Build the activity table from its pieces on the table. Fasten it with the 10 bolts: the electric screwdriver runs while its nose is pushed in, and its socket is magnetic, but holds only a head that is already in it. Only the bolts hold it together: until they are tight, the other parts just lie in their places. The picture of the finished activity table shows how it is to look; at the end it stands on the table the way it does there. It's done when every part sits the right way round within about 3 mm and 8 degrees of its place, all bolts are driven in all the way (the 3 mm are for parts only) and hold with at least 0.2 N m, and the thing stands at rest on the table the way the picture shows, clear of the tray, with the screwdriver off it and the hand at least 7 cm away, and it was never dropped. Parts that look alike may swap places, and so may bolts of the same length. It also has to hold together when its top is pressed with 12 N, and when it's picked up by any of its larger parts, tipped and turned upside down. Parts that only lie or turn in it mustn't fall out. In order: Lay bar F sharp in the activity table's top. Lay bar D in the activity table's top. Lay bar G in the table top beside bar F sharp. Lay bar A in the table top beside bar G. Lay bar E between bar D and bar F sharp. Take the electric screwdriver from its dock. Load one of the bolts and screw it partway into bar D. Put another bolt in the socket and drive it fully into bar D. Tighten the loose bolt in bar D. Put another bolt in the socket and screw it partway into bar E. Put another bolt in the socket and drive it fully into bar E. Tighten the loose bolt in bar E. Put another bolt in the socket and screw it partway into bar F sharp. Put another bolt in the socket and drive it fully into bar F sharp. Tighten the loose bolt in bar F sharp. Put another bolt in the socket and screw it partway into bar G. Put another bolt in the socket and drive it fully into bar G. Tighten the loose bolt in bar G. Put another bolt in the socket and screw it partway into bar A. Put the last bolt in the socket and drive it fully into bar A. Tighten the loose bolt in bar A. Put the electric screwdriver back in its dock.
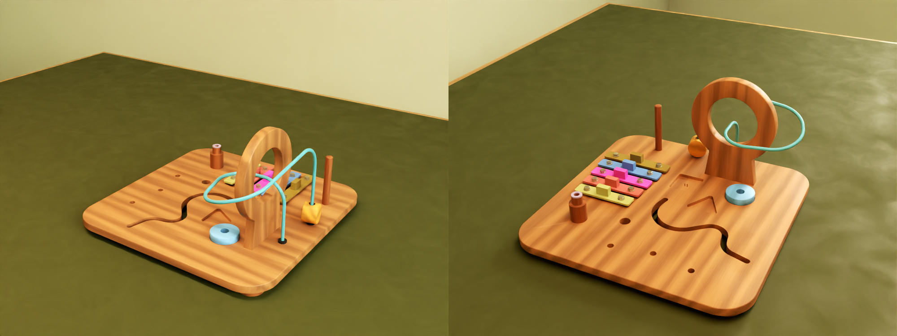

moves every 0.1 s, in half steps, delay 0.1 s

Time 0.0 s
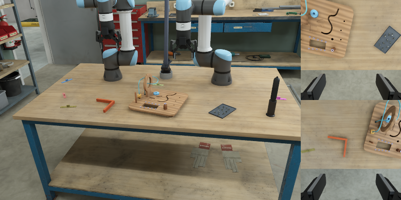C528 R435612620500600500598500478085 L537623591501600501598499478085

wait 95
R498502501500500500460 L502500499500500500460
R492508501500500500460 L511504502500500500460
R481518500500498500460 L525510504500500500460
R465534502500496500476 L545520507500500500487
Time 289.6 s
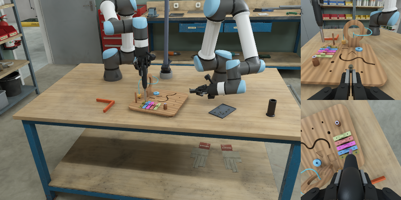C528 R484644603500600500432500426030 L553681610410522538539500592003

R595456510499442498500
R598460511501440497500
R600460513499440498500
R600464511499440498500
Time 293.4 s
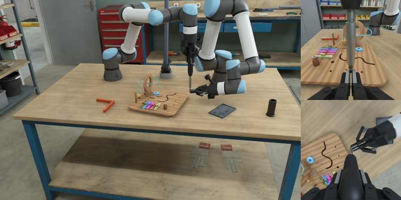C528 R549633611501600500561500421030 L553681610410522538539500592003

R500506500
R500504500
hold
R500502500
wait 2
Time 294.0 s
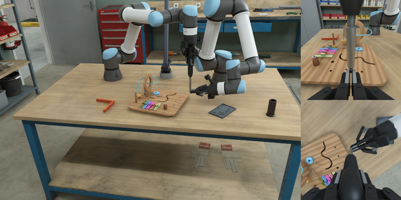C528 R549634611501600500561500421030 L553682610410522538539500592003

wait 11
R500500500
R498500501
L500498500
R498500501
R498500501
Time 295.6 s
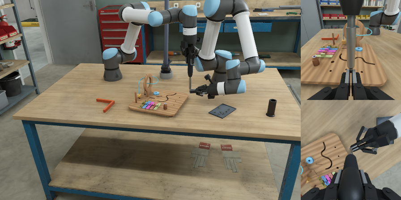C528 R549634611501600500561499421030 L553681610410522538539500592003

hold
R500502500500508500500
R502502499500522500500
R502500499500534500500
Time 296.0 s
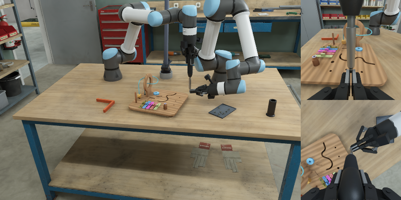C528 R549634611501600500555500416030 L553681610410522538539500592003

R502500499500538500500
R500500500500538500500
R498500501500540500500
R498500501500540500500
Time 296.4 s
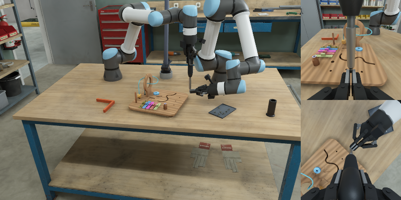C528 R549634611501600501532500405030 L553681610410522538539500592003

R500500500500538500500
R500500500500538500500
R501500502500540500500
R501498502498538501500
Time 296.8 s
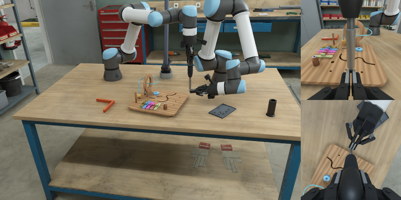C528 R549635611501600501498501400030 L553681610410521538539500592003

R500496500498538501500
R500498500500538500500
R499498498500538500500
R500496500500540500500
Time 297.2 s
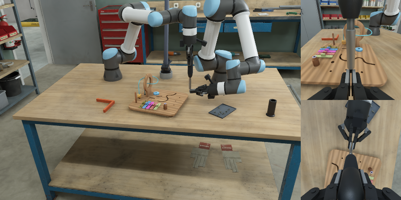C528 R549635611501600501473501404030 L553681610410521538539500592003

R500496500498540501500
R500498500498532501500
R500500500
R499500498498500501500
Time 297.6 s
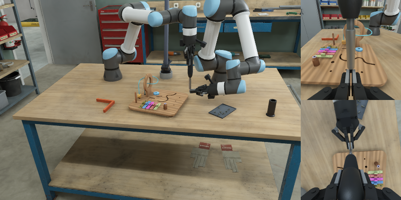C528 R549635611502600501450501414030 L553681610410522538539500592002

R499500498498490501500
R499502498498486501500
hold
hold
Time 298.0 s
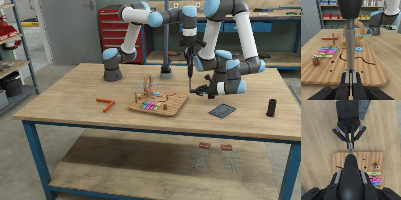C528 R549635611502600501456501410030 L553681610410522538539500592003

hold
hold
L500498500501500502500
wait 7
L501500502500500500514
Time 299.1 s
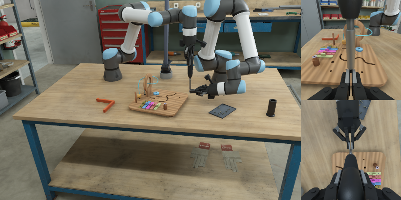C528 R549635611501600501456501410030 L553681610410521538539499592003

L501500502500500500506
hold
hold
hold
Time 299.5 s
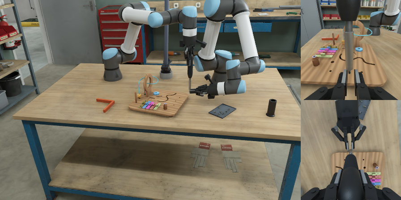C528 R549636611501600500456501410030 L553681610410521538539499592012

hold
hold
hold
hold
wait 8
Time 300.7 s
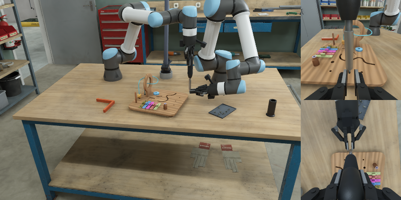C528 R549636611501600500456500410030 L553681610410521538539499592012

hold
hold
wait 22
R500496500
R500488500 L509500495
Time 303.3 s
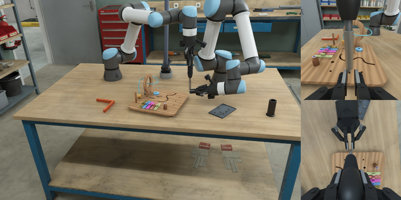C528 R549636611501600500456500410030 L553681610410521538539499592012

R500480500 L522500490
R494474500500502500500 L531500487490502502500
R482476498500504500500 L536502483479506501500
R461488493500508500500 L528504483460512502500
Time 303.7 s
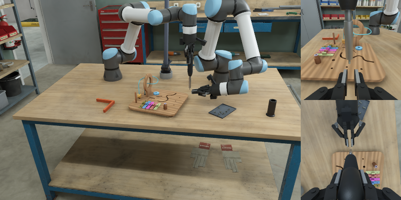C528 R548632611501600500455500411030 L557681609410522538539502592012

R442504491500512500500 L518506485446516503500
R423516487500516500500 L510506488437520503500
R410520488500518500500 L510508488436522504500
R406522487500520500500 L511508490437524503500
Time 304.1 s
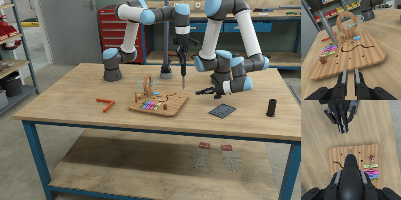C528 R534633609501600500446501416030 L562683605414535537550541576012

R405520485498520501500 L511506490439526501496
R405520485499520503500 L510506488439528501500
R405522485501520502500 L510506488441532500500
R405522485501520502500 L511506490443534501500
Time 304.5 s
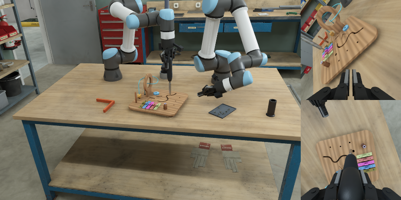C528 R516638606501600499436500424030 L564684602419548534559568544007

R405520485498520501500 L511506490443536501500
R408518487498518501500 L510506488444538499500
R414518486501518502500 L512506487446538498500
R430518489501516502500 L512506487446540498500
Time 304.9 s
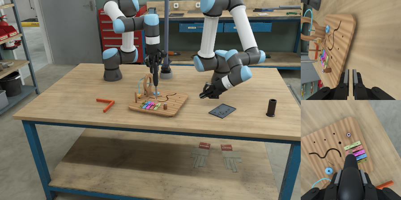C528 R493643603501600498424500435030 L567686600429563531563577489006

R444518493498512501500 L510506488448544498500
R461512493498508501500 L510506488450546497500
R475510494 L513506489453546498500
R484510497501504502500 L513506489454548495500
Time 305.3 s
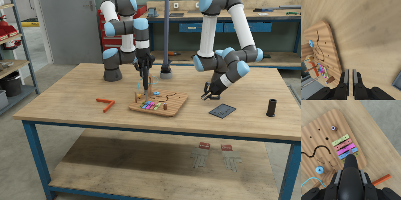C528 R482647601501600498419500441030 L569687597438573527554565447006

R487512498 L511506490456550495500
R490512497 L510506488459550493500
R493510498 L512506487459552493500
R498504501 L511506490461554493500
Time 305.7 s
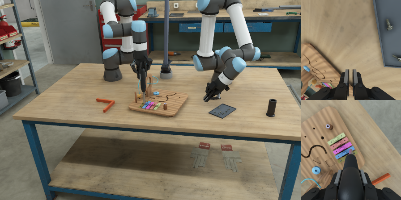C528 R479650600500600498418499443030 L572689594451584522523537410006

R500500500 L511506490463556492500
L512504487467558491500
L512504487469558490500
L513506489469558490500
